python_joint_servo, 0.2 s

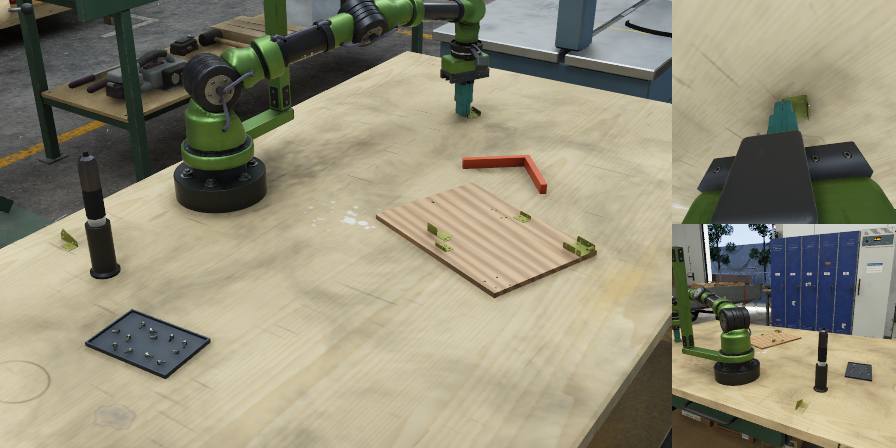R joints -62 74 37 34 -64 93 -97, 187 580 777, 0 0 -100, 48 88 0, 0. Camera 1064 -1059 1503, -53 70 -48, 80 59 -2
arm.servo_j([-1.080, 1.299, 0.652, 0.596, -1.126, 1.622, -1.688])
arm.gripper.move(0.000)

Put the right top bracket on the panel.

arm.servo_j([-1.076, 1.277, 0.647, 0.600, -1.123, 1.644, -1.694])
